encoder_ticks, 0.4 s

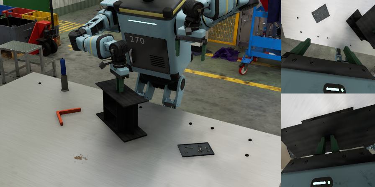R joints 96 4 -82 87 78 -96 110, 442 51 203, -1 0 -100, -49 -87 0, 17. L joints 7 123 23 114 123 -85 33, 374 380 415, 0 0 -100, 0 -100 0, 110. Torso joints 472. Base. Camera 1845 976 966, -78 -45 -42, -50 86 1
3137,2096,1111,3034,2935,957,3304,17,2127,3450,2305,3350,3452,1085,2420,110,472,0,0,2048

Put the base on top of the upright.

3137,2096,1111,3033,2936,957,3304,0,2159,3435,2273,3348,3443,1081,2420,110,472,0,0,2048
